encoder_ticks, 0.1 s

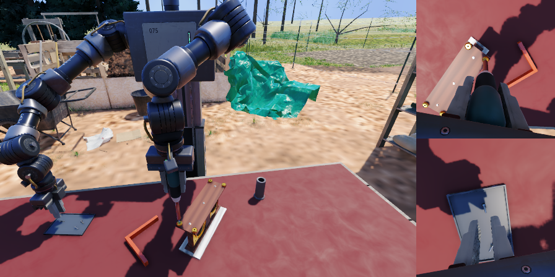R joints 53 38 -79 58 -63 -17 10, 521 -406 58, 0 -1 -100, -100 -6 0, 16. L joints 97 -2 -128 63 -58 23 -20, 618 79 283, 0 0 -100, 2 -100 0, 34. Torso joints 910. Base. Camera 1036 199 665, -88 -5 -48, -5 100 -2
2651,2485,1144,2709,1331,1858,2159,16,3153,2028,595,2762,1388,2312,1820,34,910,0,0,2048

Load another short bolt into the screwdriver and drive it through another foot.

2646,2476,1138,2687,1345,1864,2148,16,3125,2032,627,2739,1360,2284,1791,25,919,0,0,2048
